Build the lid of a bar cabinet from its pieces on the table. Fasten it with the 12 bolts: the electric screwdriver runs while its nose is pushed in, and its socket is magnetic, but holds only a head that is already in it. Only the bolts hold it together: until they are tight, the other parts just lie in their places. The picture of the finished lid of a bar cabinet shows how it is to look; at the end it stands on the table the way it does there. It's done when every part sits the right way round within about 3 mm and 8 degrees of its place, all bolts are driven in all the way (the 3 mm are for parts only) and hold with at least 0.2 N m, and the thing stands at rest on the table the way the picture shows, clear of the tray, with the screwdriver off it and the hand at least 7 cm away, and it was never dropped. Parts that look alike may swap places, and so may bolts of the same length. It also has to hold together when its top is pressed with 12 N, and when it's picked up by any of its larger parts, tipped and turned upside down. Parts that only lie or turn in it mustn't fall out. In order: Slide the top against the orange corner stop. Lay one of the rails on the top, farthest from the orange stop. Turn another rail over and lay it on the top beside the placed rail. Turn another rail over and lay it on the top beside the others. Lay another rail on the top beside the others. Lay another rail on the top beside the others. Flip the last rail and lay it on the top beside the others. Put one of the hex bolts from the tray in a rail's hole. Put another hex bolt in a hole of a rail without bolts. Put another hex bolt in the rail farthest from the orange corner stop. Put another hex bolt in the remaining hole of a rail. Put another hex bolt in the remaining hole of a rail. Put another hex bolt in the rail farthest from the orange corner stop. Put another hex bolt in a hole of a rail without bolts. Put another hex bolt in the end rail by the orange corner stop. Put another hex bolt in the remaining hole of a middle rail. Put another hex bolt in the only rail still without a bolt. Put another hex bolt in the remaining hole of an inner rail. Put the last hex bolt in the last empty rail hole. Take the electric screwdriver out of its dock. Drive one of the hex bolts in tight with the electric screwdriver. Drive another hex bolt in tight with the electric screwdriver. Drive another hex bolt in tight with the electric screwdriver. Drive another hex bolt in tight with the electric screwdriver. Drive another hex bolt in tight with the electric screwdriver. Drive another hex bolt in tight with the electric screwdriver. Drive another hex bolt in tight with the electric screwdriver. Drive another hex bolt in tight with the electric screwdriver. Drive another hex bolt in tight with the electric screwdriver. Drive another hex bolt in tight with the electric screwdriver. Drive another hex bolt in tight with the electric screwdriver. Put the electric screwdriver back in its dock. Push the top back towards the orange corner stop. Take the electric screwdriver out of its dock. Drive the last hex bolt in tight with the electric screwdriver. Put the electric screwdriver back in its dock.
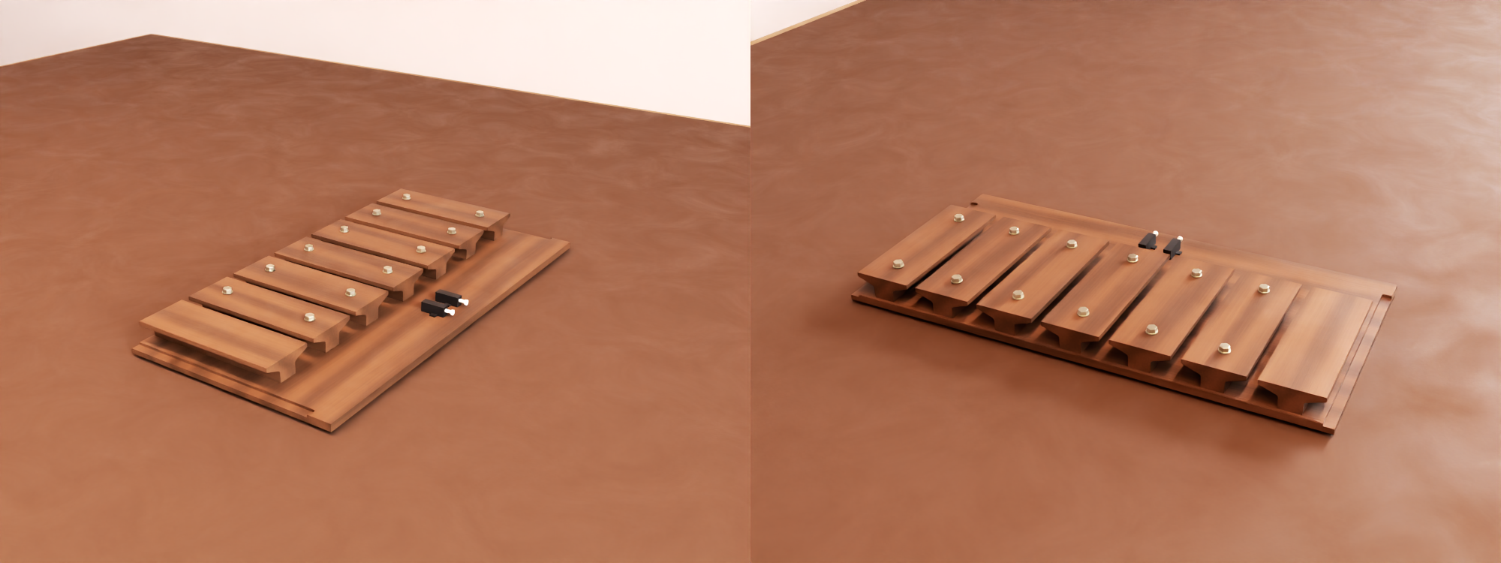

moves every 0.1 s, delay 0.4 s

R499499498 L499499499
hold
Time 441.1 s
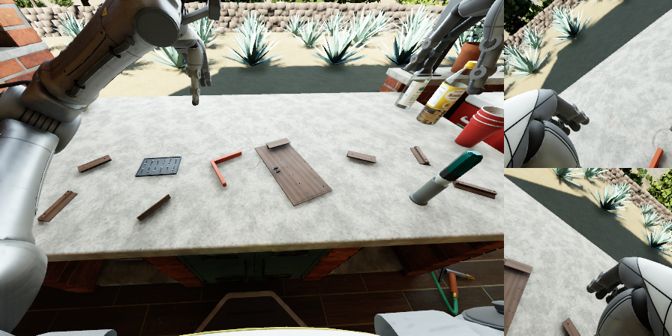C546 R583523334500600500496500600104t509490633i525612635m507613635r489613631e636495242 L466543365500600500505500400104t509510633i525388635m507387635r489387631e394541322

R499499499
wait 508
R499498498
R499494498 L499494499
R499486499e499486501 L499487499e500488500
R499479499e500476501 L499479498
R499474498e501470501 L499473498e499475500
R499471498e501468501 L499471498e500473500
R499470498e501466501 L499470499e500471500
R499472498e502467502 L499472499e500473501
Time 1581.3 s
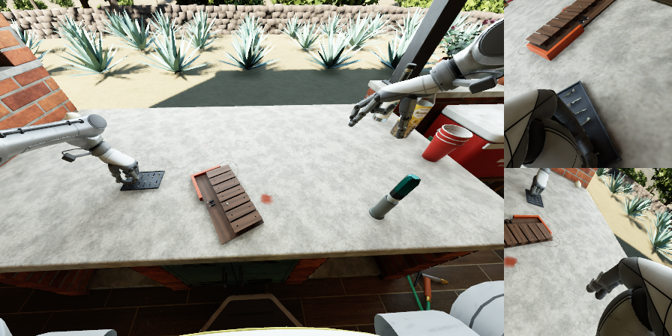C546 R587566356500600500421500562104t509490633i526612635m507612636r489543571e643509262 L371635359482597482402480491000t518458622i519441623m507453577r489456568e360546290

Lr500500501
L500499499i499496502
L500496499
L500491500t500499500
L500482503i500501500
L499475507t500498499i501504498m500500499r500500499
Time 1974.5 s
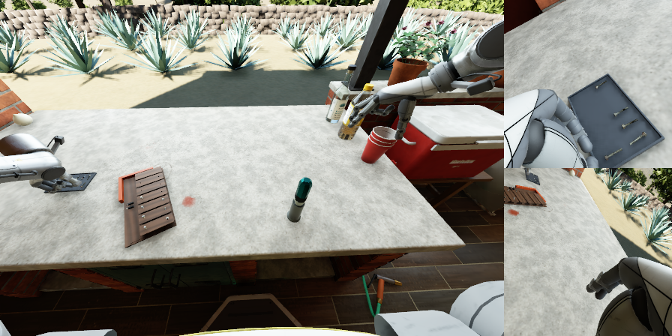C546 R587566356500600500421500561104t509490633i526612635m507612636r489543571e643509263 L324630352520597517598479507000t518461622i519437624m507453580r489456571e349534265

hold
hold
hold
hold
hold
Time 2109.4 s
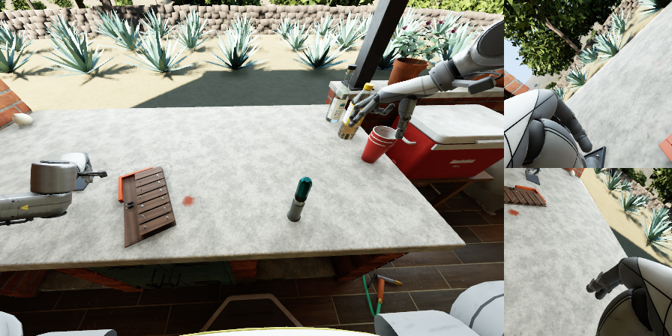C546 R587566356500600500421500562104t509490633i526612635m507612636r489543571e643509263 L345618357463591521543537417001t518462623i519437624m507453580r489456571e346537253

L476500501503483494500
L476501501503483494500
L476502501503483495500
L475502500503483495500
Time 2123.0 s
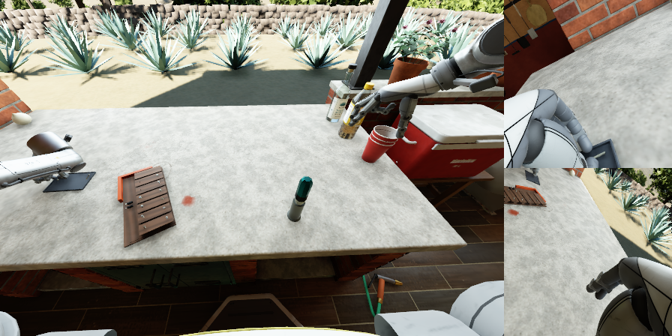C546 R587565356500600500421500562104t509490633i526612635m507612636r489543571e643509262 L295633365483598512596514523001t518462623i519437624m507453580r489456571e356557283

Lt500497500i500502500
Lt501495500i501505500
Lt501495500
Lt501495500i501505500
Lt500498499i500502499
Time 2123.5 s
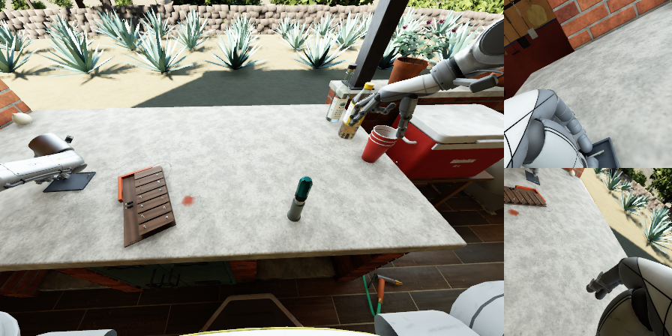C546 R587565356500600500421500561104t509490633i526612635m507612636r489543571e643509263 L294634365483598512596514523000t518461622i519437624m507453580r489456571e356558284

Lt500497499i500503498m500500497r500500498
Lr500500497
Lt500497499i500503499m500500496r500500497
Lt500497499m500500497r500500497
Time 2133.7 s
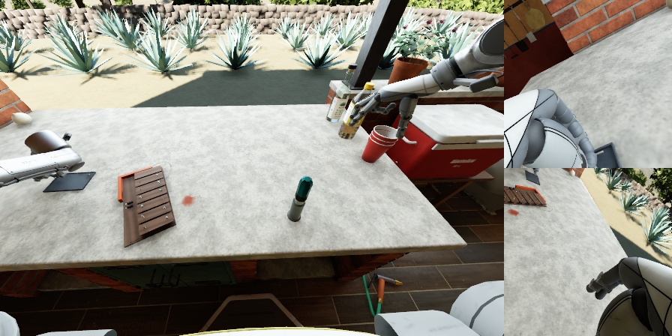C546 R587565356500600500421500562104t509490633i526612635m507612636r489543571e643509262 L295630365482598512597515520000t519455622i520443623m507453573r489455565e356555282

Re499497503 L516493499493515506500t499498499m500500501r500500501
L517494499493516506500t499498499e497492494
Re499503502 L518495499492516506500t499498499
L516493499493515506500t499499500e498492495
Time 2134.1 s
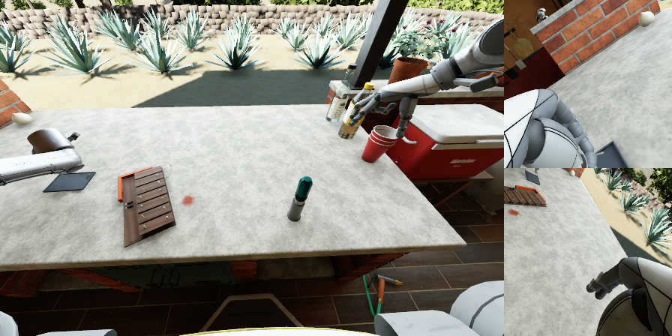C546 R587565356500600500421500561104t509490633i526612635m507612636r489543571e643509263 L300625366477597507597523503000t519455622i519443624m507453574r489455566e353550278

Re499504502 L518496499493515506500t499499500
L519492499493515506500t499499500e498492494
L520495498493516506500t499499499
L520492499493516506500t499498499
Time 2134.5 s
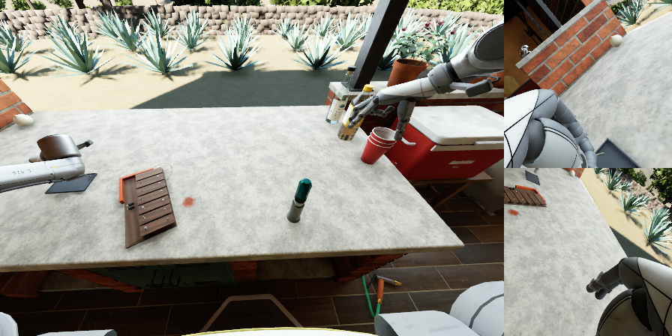C546 R587567356500600500421500562104t509490633i526612635m507612636r489543571e643509263 L308623365467595502591532474000t519455622i519443624m507453575r489455567e351548274

L520497498493515506500t499498499
L519497498493515506500t499498500
L519497498493515507500t499499500
L520496498494515507500t499499500
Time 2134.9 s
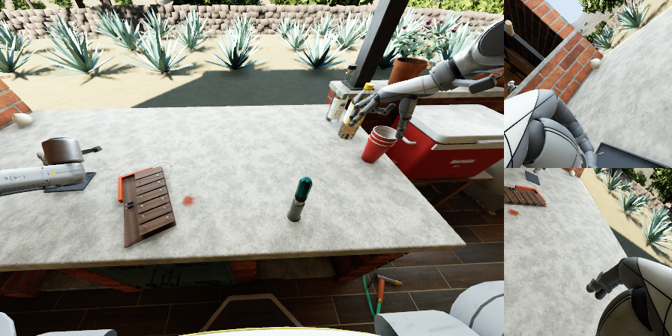C546 R587566356500600500421500562104t509490633i526612635m507612636r489543571e643509263 L315620365459591501580536453000t519455622i519443624m507453575r489455567e350544270

L521496497494515506500t499499499
L521497496493516506500t499499499i500502499
L522497496494516507500t499498499e499494497
Re499499502 L523497496494515507500t499498500
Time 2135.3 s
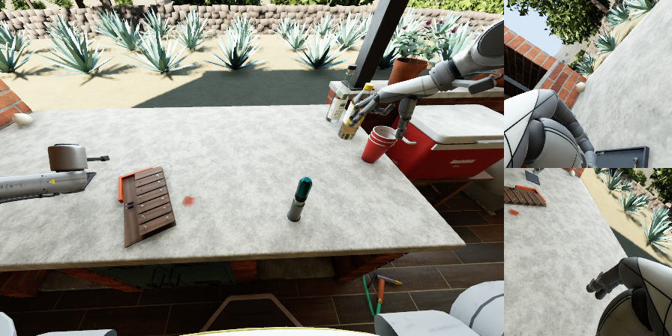C546 R587566356500600500421500561104t509490633i526612635m507612636r489543571e643509263 L324619365449586502560537430000t519455622i519443624m507453575r489455567e349542268

L524498496494515507500t499498500e500496497
L524499496494516507500t499499500
L525497495495516507500t499499499
L525500493495516507500t499498499i500502499
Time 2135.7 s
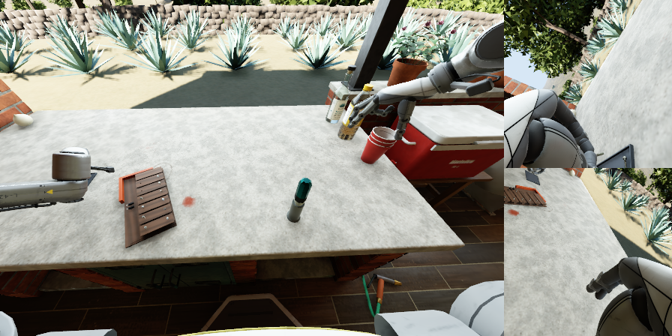C546 R587567356500600500421500562104t509490633i526612635m507612636r489543571e643509263 L332618364442581506541536416000t519455622i519443624m507453575r489455567e348541265

L525500492495516507500t499498499
L525500492496515507500t499498499
L526500492496516508500t499498499
L526500493496516508500t499498499
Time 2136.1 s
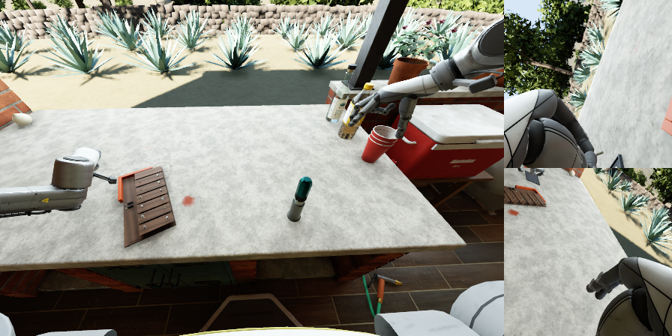C546 R587566356500600500421500561104t509490633i526612635m507612636r489543571e643509263 L344616362435574515512530405000t519455622i519443624m507453575r489455567e347538262

L525500492497516508500t499498499
L525501491497516507500t499498499
L525502491497516507500t499498499e500498498
L526502491498516508500t499498499
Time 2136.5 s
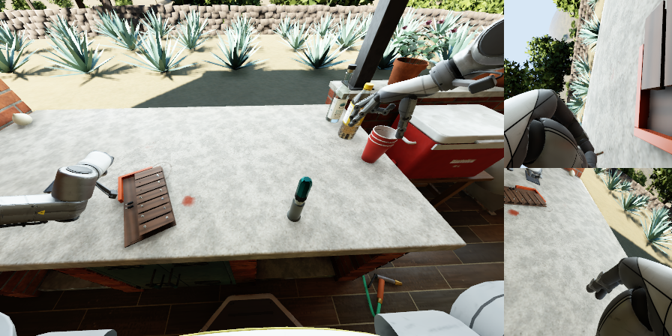C546 R587566356500600500421500561104t509490633i526612635m507612636r489543571e643509263 L356617359431567527485523404000t519455622i519443624m507453575r489455567e347538260

L528501490498516508500t499498499
L528501489498516508500t499498499
L529502488499517508500t499498499
L529503488499517508500t499498499
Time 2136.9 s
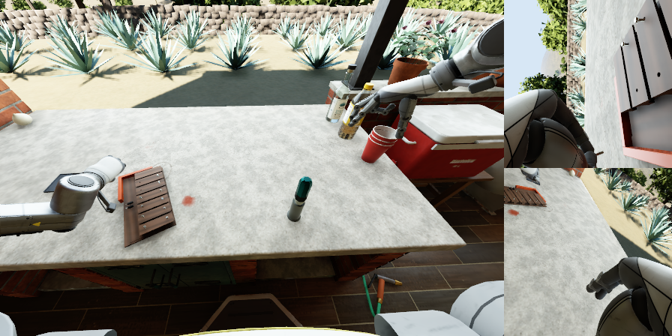C546 R587566356500600500421500561104t509490633i526612635m507612636r489543571e643509263 L365617357431561539463517408000t519455622i519443624m507453575r489455567e346537258

L527503488499516507500t499498499
L525505489500515507500t499498499
L520511492500512505500t499498499e501505507
L513516495499508503500t499498499
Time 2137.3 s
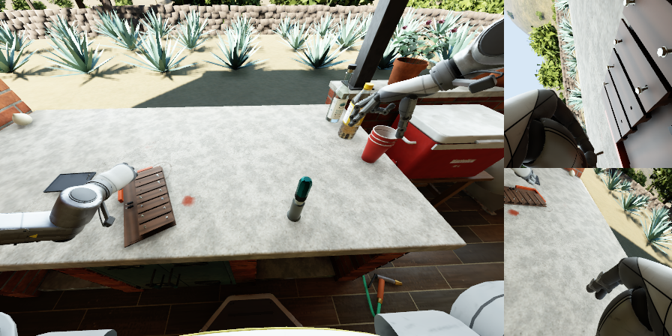C546 R587566356500600500421500561104t509490633i526612635m507612636r489543571e643509263 L380618352436553556438507422000t519455622i519443624m507453575r489455567e346537256

L506512498500504502500t499498499
L501507498t499498499
L500504499t499498499
L501502499t499498499
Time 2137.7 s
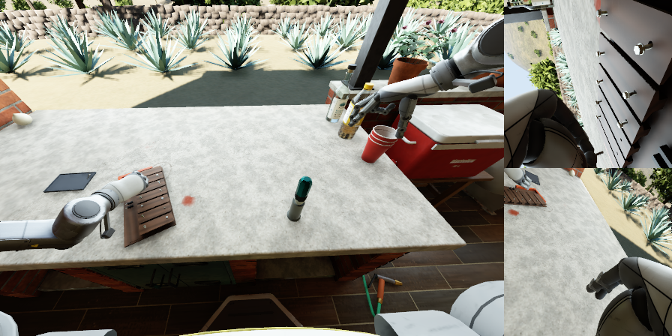C546 R587565356500600500421500562104t509490633i526612635m507612636r489543571e643509263 L390621349444547568423501436000t519455622i519443624m507453575r489455567e346539257

L501501499t499498499
L500501499t499498499
Lt499498499
L500500499t499498499
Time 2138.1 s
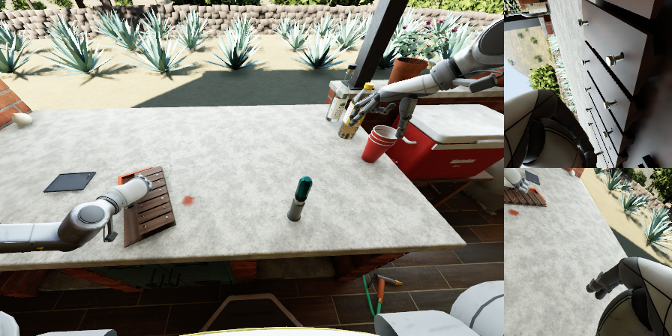C546 R587565356500600500421500562104t509490633i526612635m507612636r489543571e643509263 L391624349445547569422500438000t519455622i519443624m507453575r489455567e346541259

Lt499498499
Lt499498499
Lt499498499
Lt499498499
Lt499498499
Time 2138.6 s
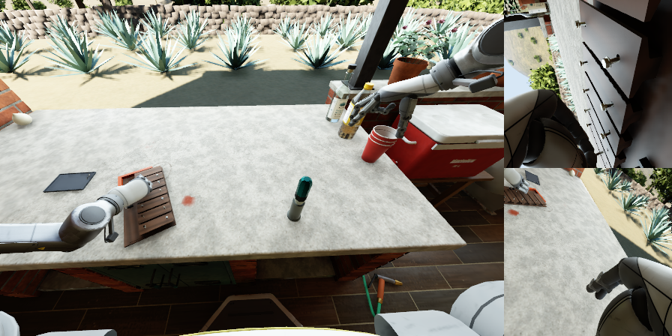C546 R587565356500600500421500562104t509490633i526612635m507612636r489543571e643509263 L391625349445547569422500438000t519455622i519443624m507453575r489455567e346542259

Lt499498499
Lt499498499
Lt499498499
L500499499500501500500t499498499
Lt499498499
L500499499500500500500t499498499
Lt499498499
Lt499498499
Lt499498499
Lt499498499
Lt499498499
Lt499498499
Lt499498499
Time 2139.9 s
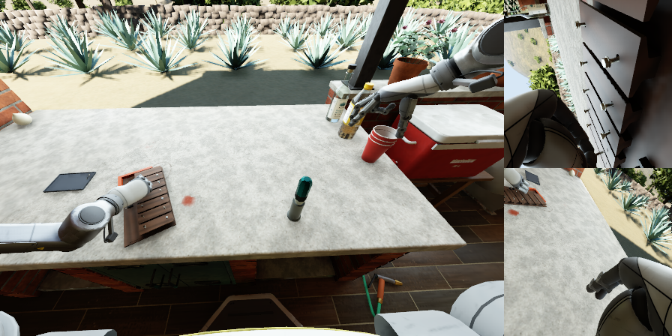C546 R587565356500600500421500562104t509490633i526612635m507612636r489543571e643509263 L391625349445547569421500438000t519455622i519443624m507453575r489455567e346542259

Lt499498499
Lt499498499
Lt499498499
Lt499498499
Lt499498499
Lt499498499
Lt499498499
Lt499498499
Lt499498499
Lt499498499
Lt499498499
Lt499498499
Lt499498499
Lt499498499
Lt499498499
Lt499498499
Lt499498499
Lt499498499
Lt499498499
Lt499498499
Lt499498499
Lt499498499
Lt499498499
Lt499498499
L500500499500500501500t499498499
L500500499501501502500t499498499
L501501499502502504500t499498499
L501501498502502505500t499498499
L501502498502502504500t499498499
L501502498501501503500t499498499
L501502499t499498499
Lt499498499
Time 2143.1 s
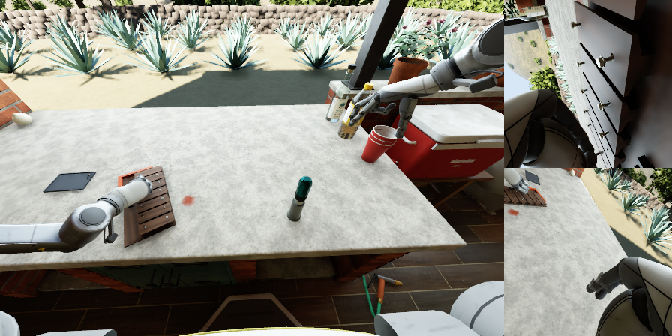C546 R587565356500600500421500562104t509490633i526612635m507612636r489543571e643509263 L391625349445545570421498439000t519455622i519443624m507453575r489455567e346542260

Lt499498499
L500500500t499498499
Lt499498499
Lt499498499
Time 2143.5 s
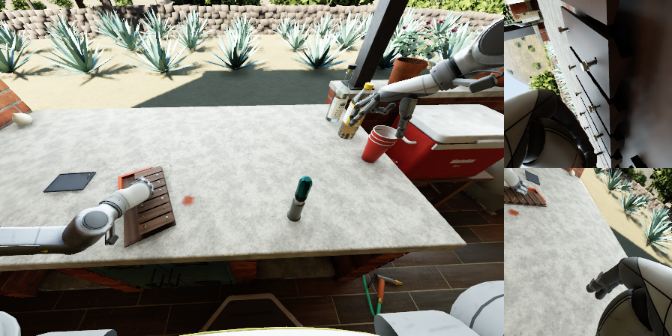C546 R587565356500600500421500562104t509490633i526612635m507612636r489543571e643509263 L391626348444541572420495441000t519455622i519443624m507453575r489455567e347544261

Lt499498499
L500500499t499498499
L500501499t499498499
L499501499t499498499
Lt499498499
Lt499498499
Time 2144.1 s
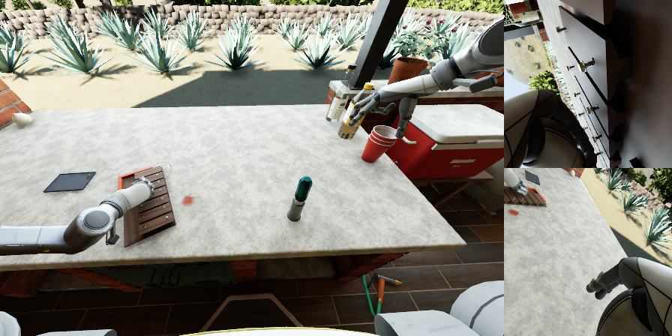C546 R587565356500600500421500562104t509490633i526612635m507612636r489543571e643509263 L391627349444541572420495441000t519455622i519443624m507453575r489455567e347544261

Lt499498499
Lt499498499
Lt499498499m500500501
Lt499498499
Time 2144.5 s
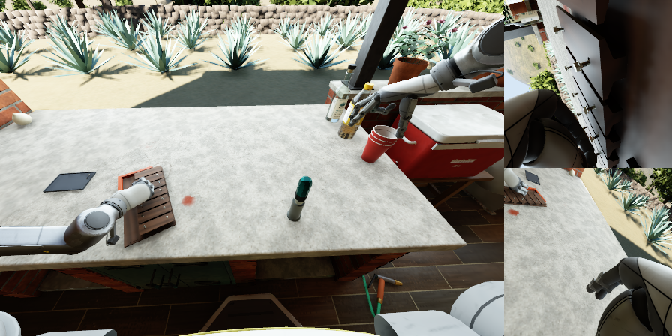C546 R587565356500600500421500562104t509490633i526612635m507612636r489543571e643509263 L391627348444541572420495441000t519455622i519443624m507453575r489455567e347544261

Lt499498499
Lt499498499
L501501499
Li500501500r500501501
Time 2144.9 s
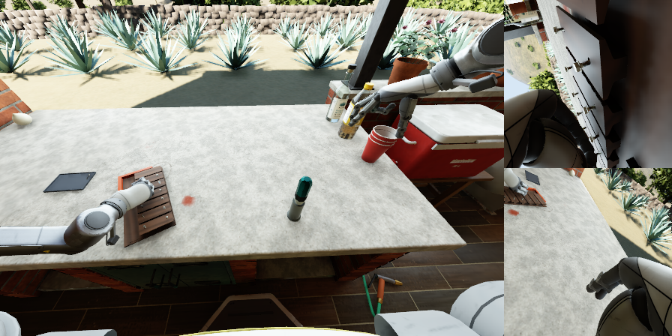C546 R587565356500600500421500562104t509490633i526612635m507612636r489543571e643509263 L391627348444541572420495441000t519455622i520443624m507453576r489455567e347544261

L500501499
L500501499t500499500
L501501499i500500499r500499499
Lt500501500i500500499
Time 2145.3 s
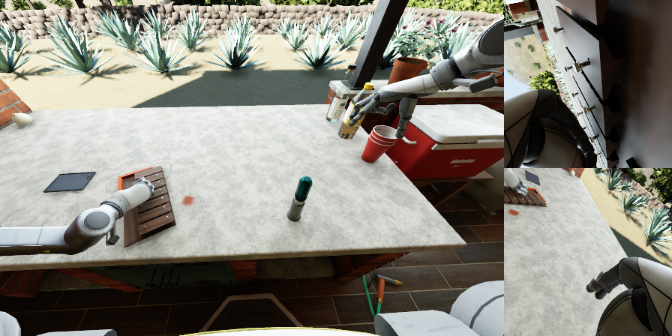C546 R587565356500600500421500562104t509490633i526612635m507612636r489543571e643509263 L391628348444541572420495441000t519455622i520443624m507453576r489455567e347545261

L500500499t500502500i500499500
Lt500503500i500498500
Lt499505500i499495500m500500502r500501502
Lt499506500i499494500m500500503r500501503
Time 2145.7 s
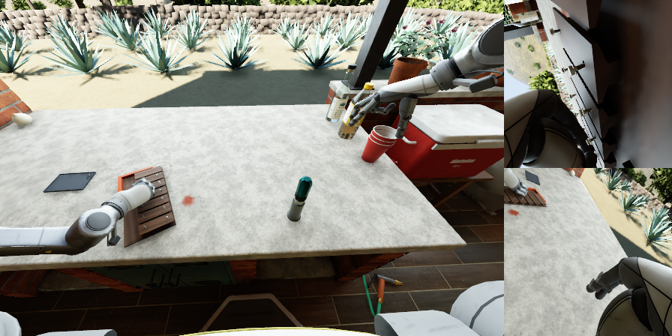C546 R587565356500600500421500561104t509490633i526612635m507612636r489543571e643509263 L391628348444541572420495441000t519455623i519443624m507453576r489456568e347545262

Lr500501503
Lm499500502
Lr500500501
hold
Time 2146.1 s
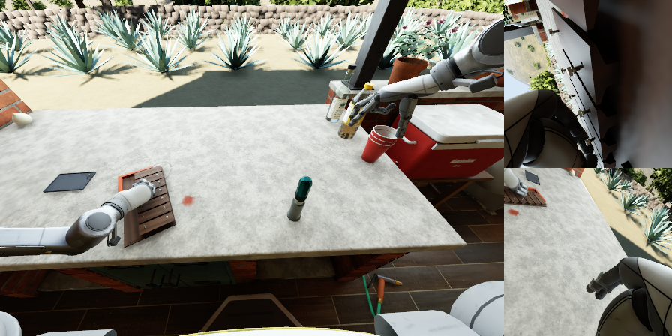C546 R587565356500600500421500562104t509490633i526612635m507612636r489543571e643509263 L391628348444541572420495441000t518458622i519441623m507453577r489456568e347545262

hold
hold
hold
hold
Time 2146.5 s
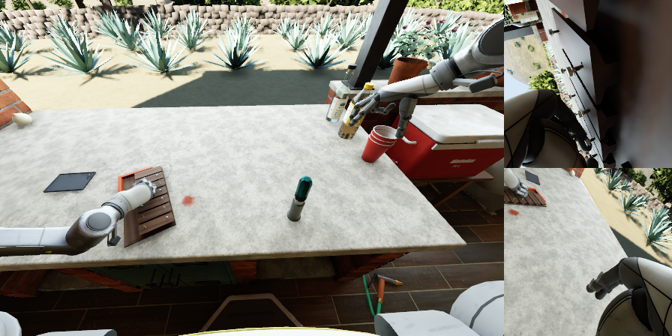C546 R587565356500600500421500562104t509490633i526612635m507612636r489543571e643509263 L391628348444541572420495441002t517463622i519436624m507453580r489457571e347545262

hold
hold
hold
hold
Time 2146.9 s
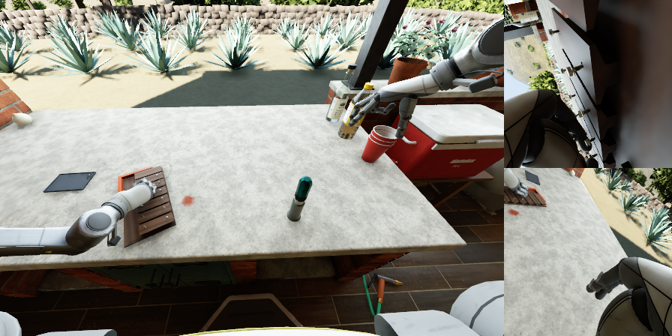C546 R587565356500600500421500562104t509490633i526612635m507612636r489543571e643509263 L391628348444541572420495441002t517463622i519436624m506453580r489456571e347545262

hold
hold
hold
hold
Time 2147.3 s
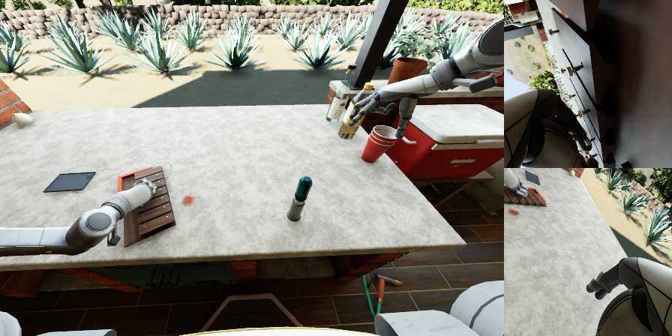C546 R587565356500600500421500562104t509490633i526612635m507612636r489543571e643509263 L391628348444541572420495441002t517463622i519436624m506453580r489456571e347545262

hold
hold
hold
hold
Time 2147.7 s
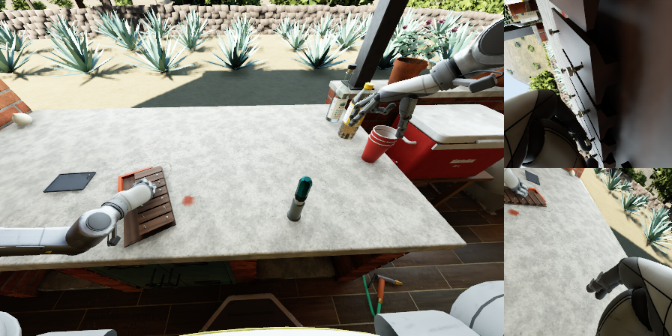C546 R587565356500600500421500562104t509490633i526612635m507612636r489543571e643509263 L391628348444541572420495441002t517463622i519436624m506453580r489456571e347545262

hold
hold
hold
hold
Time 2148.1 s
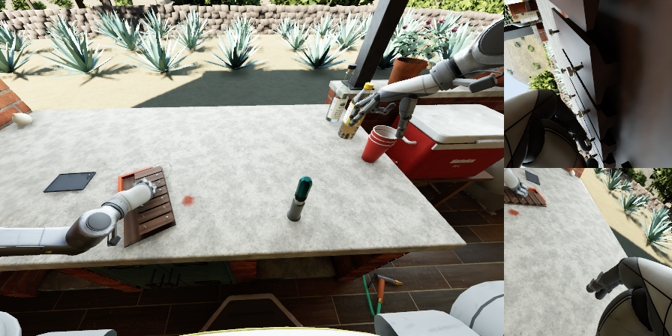C546 R587565356500600500421500562104t509490633i526612635m507612636r489543571e643509263 L391628348444541572420495441002t517463622i519436624m506453580r489456571e347545262

hold
hold
hold
hold
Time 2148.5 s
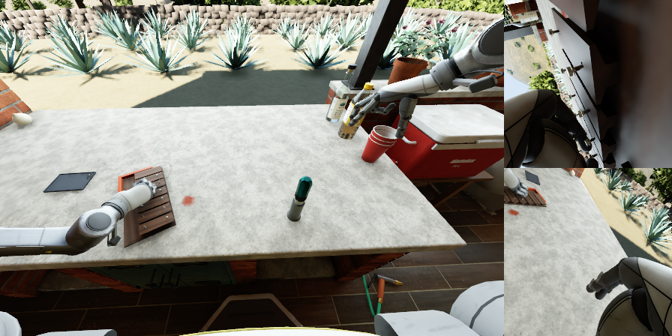C546 R587565356500600500421500562104t509490633i526612635m507612636r489543571e643509263 L391628348444541572420495441002t517463622i519436624m506453580r489456571e347545262

hold
hold
hold
hold
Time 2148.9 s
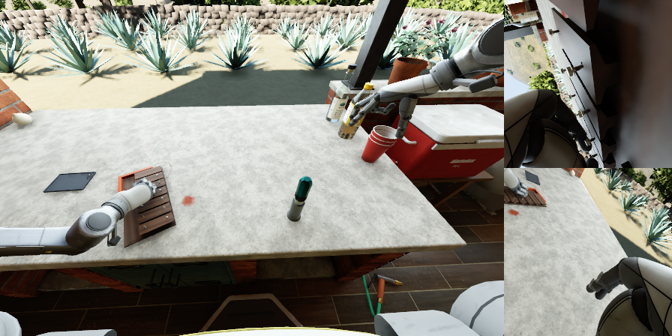C546 R587565356500600500421500562104t509490633i526612635m507612636r489543571e643509263 L391628348444541572420495441002t517463622i519436624m506453580r489456571e347545262

hold
hold
hold
hold
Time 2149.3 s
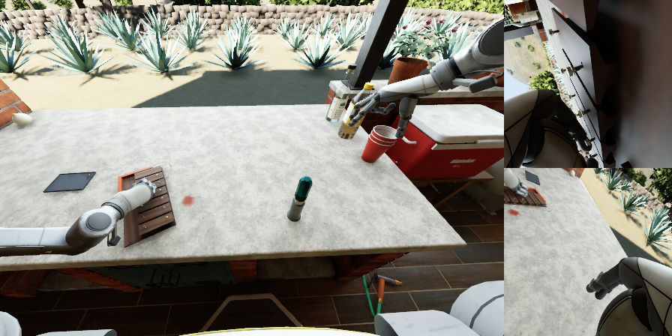C546 R587565356500600500421500562104t509490633i526612635m507612636r489543571e643509263 L391628348444541572420495441002t517463622i519436624m506453580r489456571e347545262

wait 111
L500497498
L500493497
L500486495500500499500
L499478493498500498500
L500472493495500496500
L501471495491499492500
L501472498488499489500e501471480
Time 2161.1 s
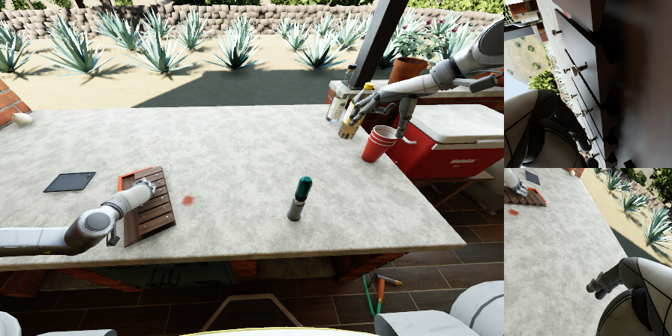C546 R587565356500600500421500562104t509490633i526612635m507612636r489543571e643509263 L391627348444541572420495441002t517463622i519436624m506453580r489456571e347544261

L501473501486499488500
L501473502486499488500
L502474502486498488500
L502474503486498488500
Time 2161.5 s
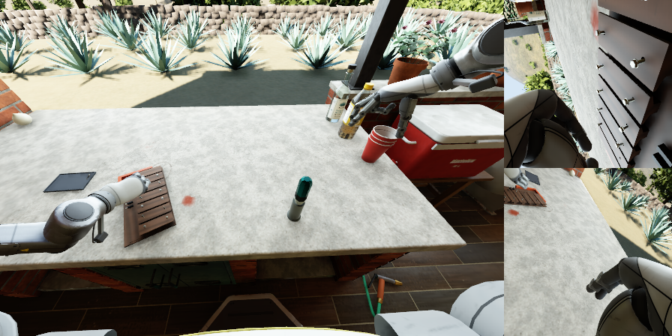C546 R587565356500600500421500561104t509490633i526612635m507612636r489543571e643509263 L392617345447550568420496440002t517463622i519436624m506453580r489456571e346535252

L502473502486498488500
L501472502487498488500
L500473502487498488500
L501473502487498489500
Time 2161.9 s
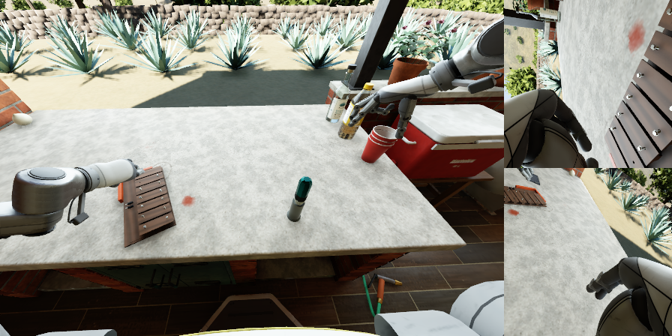C546 R587566356500600500421500561104t509490633i526612635m507612636r489543571e643509263 L393607346456572554420497440002t517463622i519436624m506453580r489456571e347526245

L501471502486497489500
L502468503485497488500
L503465503485497488500
L503463504485497488500
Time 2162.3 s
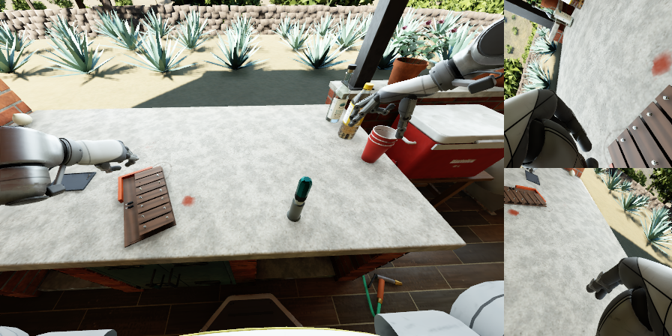C546 R587566356500600500421500562104t509490633i526612635m507612636r489543571e643509263 L394596347470588538421500438002t517463622i519436624m506453580r489456571e348521241

L504463504487497489500
L505466504489497491500
L503475502492497494500
L502484500495498497500e504492509
